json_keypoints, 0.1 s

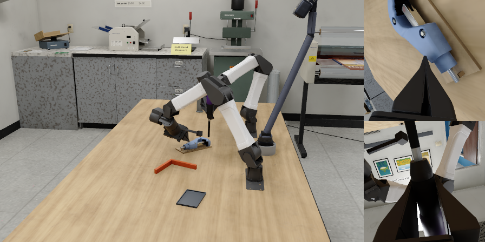R 269 -30 183, -11 98 -17, -99 -11 -1, 29. L 367 26 50, -17 -72 -67, 37 58 -73, 0. Camera 153 1757 693, 13 -95 -30, -99 -14 0
{"right": {"points": [282.4, -147.6, 203.2, 293.9, -27.2, 183.3, 244.8, -32.8, 182.6]}, "left": {"points": [387.6, 112.9, 130.5, 370.5, 31.7, 43.2, 363.2, 20.0, 57.7]}}

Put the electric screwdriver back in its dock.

{"right": {"points": [281.8, -148.3, 207.9, 288.6, -28.8, 186.2, 249.4, -33.1, 186.3]}, "left": {"points": [387.5, 112.6, 130.6, 370.5, 31.5, 43.2, 363.2, 19.8, 57.8]}}
